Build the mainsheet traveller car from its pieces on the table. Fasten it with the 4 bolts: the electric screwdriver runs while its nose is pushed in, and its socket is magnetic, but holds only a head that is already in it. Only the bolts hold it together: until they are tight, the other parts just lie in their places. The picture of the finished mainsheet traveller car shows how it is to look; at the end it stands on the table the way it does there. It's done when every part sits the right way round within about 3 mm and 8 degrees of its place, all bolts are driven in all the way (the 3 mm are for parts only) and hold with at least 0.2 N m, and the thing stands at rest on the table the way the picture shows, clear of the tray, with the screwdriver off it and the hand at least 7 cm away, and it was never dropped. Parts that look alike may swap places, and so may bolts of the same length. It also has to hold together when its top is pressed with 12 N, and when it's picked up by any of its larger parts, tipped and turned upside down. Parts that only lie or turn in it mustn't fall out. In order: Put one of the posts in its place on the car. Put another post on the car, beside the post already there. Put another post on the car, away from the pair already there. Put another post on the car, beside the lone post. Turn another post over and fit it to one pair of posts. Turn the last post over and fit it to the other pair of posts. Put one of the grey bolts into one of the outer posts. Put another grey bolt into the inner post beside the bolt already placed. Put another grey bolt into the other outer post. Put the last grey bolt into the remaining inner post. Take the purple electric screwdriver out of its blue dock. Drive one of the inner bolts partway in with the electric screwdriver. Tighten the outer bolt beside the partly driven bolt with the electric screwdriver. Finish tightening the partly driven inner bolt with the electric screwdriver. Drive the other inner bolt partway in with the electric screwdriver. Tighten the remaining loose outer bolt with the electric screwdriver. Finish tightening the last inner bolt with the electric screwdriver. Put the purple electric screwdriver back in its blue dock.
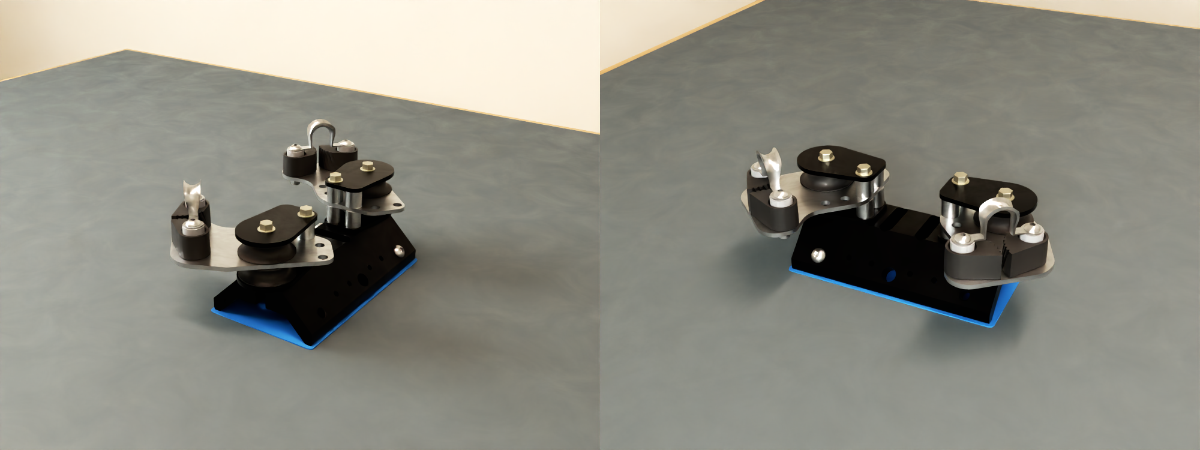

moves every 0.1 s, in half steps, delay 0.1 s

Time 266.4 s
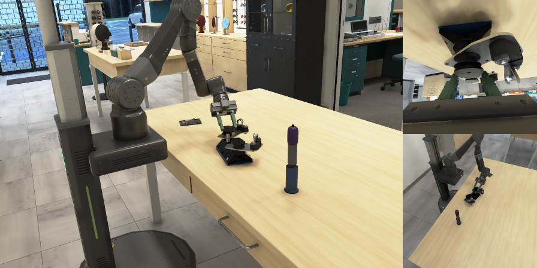C520 R521631608516565426598500521046e483507642

hold
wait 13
R499502498
R496504498
R496504498
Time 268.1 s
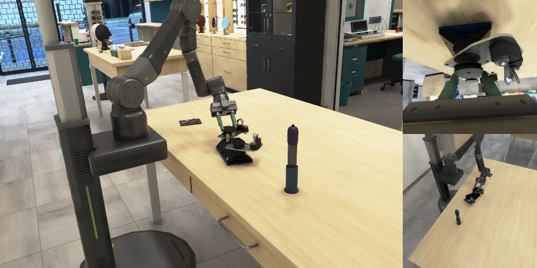C520 R521632608516565426598500520046e483508642

R499504498
hold
R499502498
hold
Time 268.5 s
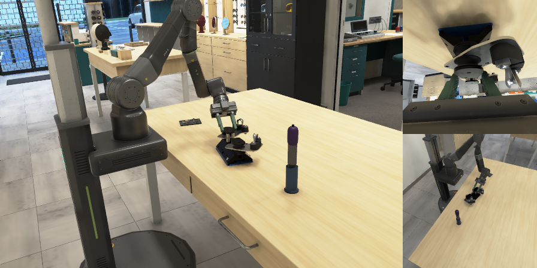C520 R521633608516565426598500521046e484508642

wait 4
R499500498500500500514
R499500498500500500512
hold
hold
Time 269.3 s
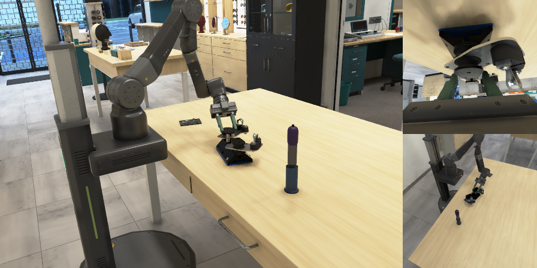C520 R521633608516565426598500521059e484509642

hold
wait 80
R500498500
R499490498
R497482500
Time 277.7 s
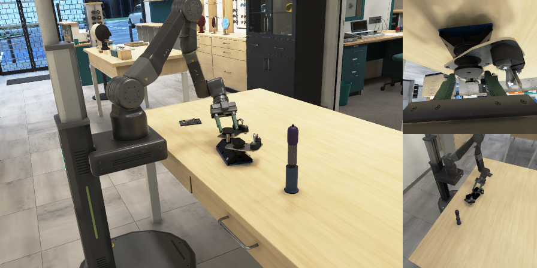C520 R521633608516565426598500521058e484509642

R494470505504498502500
R490460516511496504500
R480462539519494508500
R470472562526490513500
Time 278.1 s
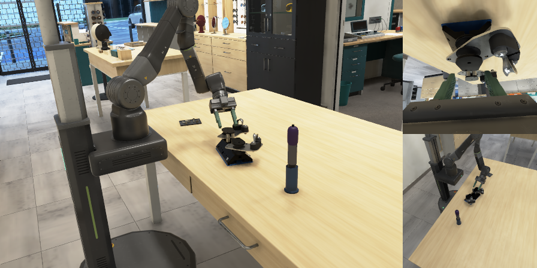C520 R520627610516568429598500522058e479502639

R464480580527488514500
R459484589530490515461
R454490593530490515500
R451492596530490515500
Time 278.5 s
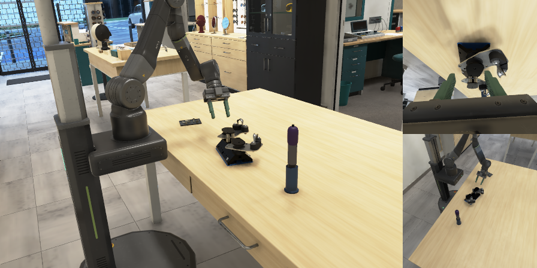C520 R512622626513582445595505530058e466493638

R451496596530490515500
R451500596528490513500
R451506596527490514500
R451510596528490516500
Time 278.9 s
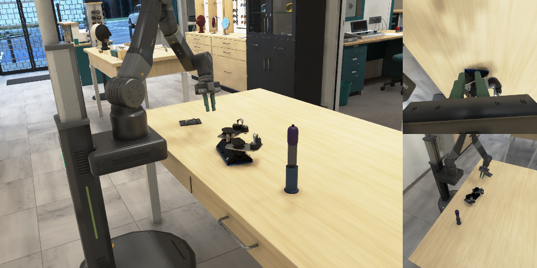C520 R502621648508593465592507539019e456489639

R454512596530490515500
R455512595528490513500
R454516593527490514500
R454518593527490514500
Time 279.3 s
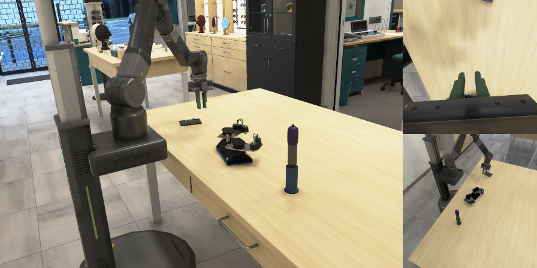C520 R490624671499599487587507549019e450490645

R454522593530490515500
R454528593530490515500
R459536589530490515500
R462542587530490515500
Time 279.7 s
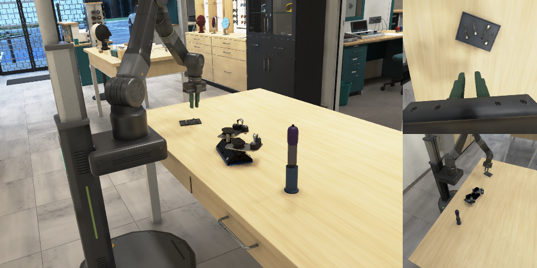C520 R480630692488599508582505558019e450495652

R467550577527490514500
R472558564526490513500
R480556539520494509500
R491550517513496507500
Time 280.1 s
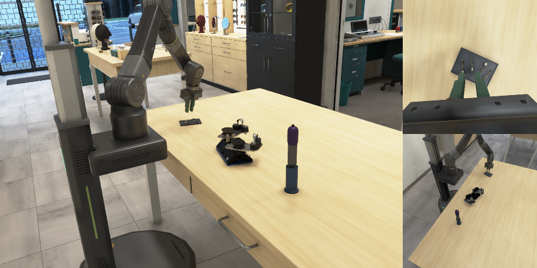C520 R473641708478594525577501564019e455505662

R497538505508498504500
R499526498
R499512496
hold
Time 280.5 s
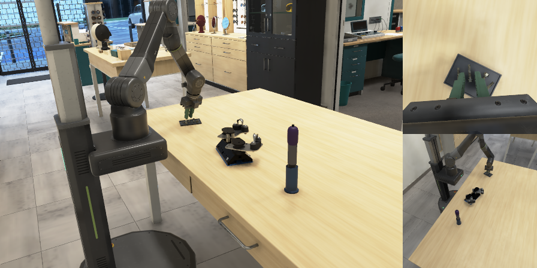C520 R472649710475592529576500565019e458509665

hold
hold
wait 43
R499502496
R501508494
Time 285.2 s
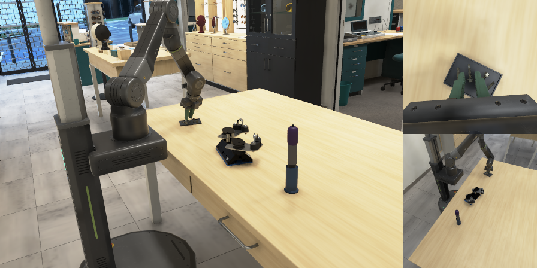C520 R472649710475592529576500565019e458510665

R501510494500498500500
R500512497
R500512497
R500510497
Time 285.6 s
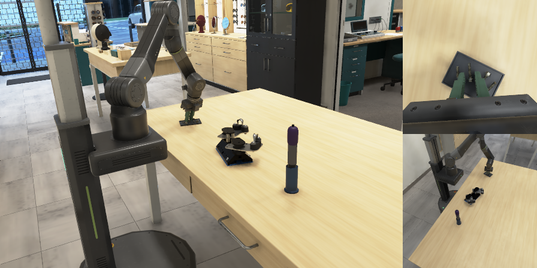C520 R472652709475592529575500566019e459512667

R499504498
hold
hold
R499498498500500500481
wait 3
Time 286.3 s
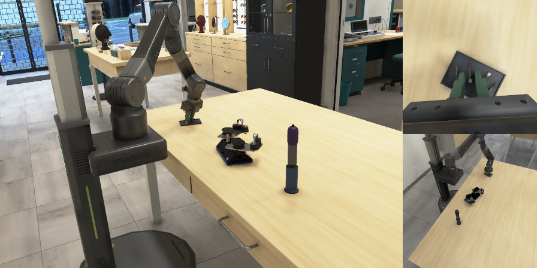C520 R472653709475592529575500566019e459512667

hold
hold
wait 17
R500494497
R499484496
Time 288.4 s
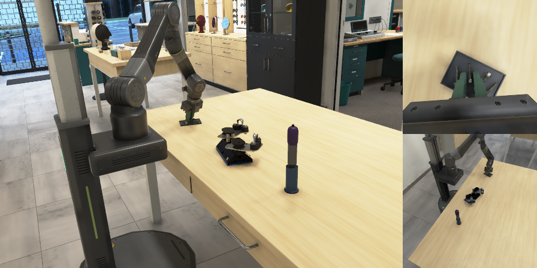C520 R472653709475592529575500566013e459512667

R501470494
R504452492497500497500
R509436483491500492500
R517426463482500487500
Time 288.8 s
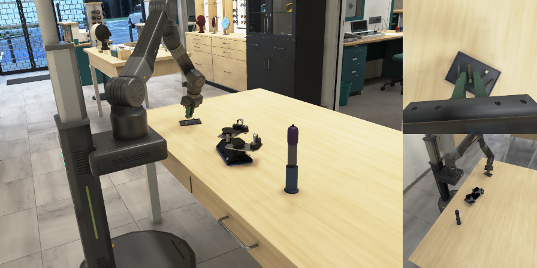C520 R473645708476593527575500566013e457508664

R525426444477502480500
R534432427473502478500
R541438416471500477500
R543446409470500475500
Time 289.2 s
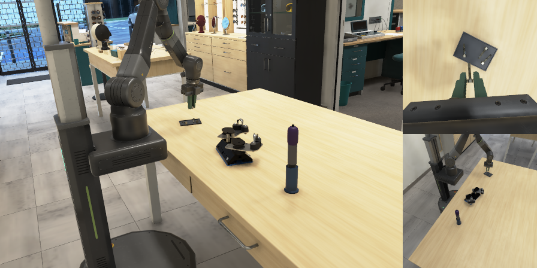C520 R481628693492599507576501565013e448493650

R545454405470502475500
R546462404470502475500
R548470400470500475500
R548474397469500474500
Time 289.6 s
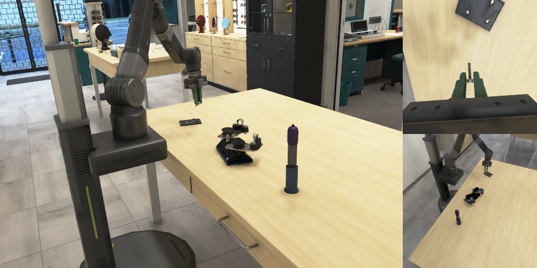C520 R490620675508599488577501564013e446488643

R548476397469500474500
R547482396470500475500
R546488397470502475500
R546490397470502475500
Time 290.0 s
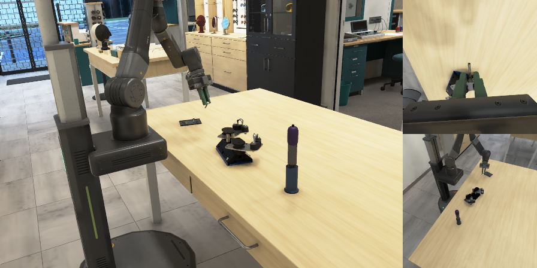C520 R502615650528589464577501564013e448486638

R545494400470500475500
R545498405470500475500
R544504408470502475500
R542510412470502475500
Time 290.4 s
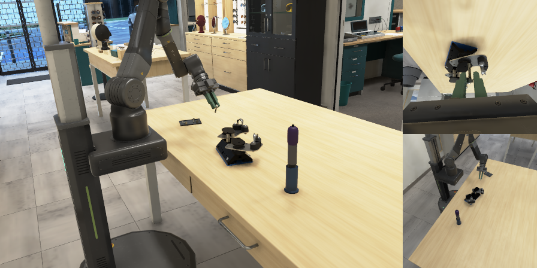C520 R512614630543573446578500563013e457489638

R539516420471500477500
R532522434474500480500
R521526450479500483500
R512528470486500488500
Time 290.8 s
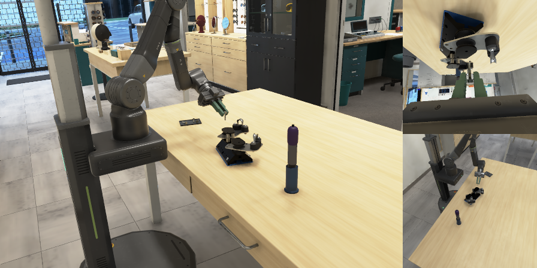C520 R519619616552554434578500562013e471499643

R503528485492500493500
R499526493
R499518496
R499508498500500500500
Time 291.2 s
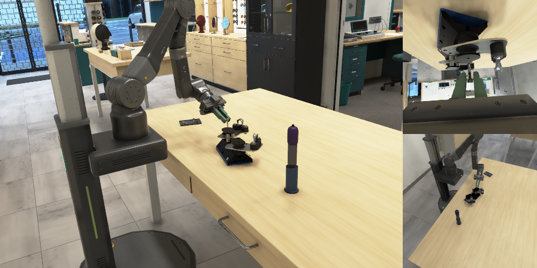C520 R520624614554550432578500562013e477506646

hold
hold
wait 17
R499502498
R496504498
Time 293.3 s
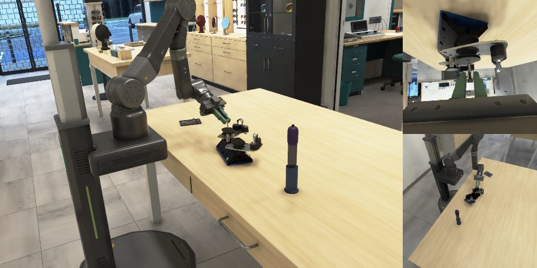C520 R520625614554550432578500562013e477506647

R494504499
R497504500
hold
R499500498
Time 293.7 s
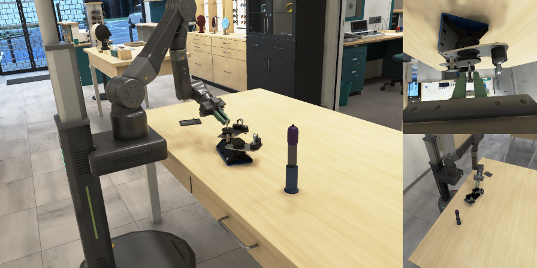C520 R520626614554550432578501562013e478507648

hold
R497500497
hold
R502500499
hold
R498500501
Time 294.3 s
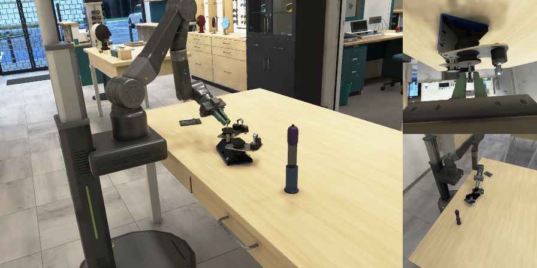C520 R520626614554550432578501562013e478507648

hold
R497500500
R496500498
R496500495
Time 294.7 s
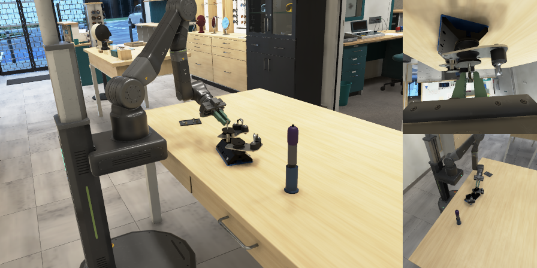C520 R520627615554550432578500562013e478508648

hold
R500500497
hold
R502498499
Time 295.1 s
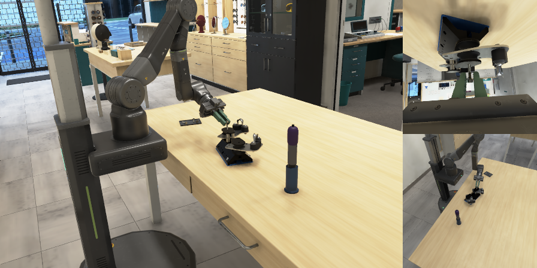C520 R520627614554550432578500562013e478508648

R500498500
hold
R497500500
hold
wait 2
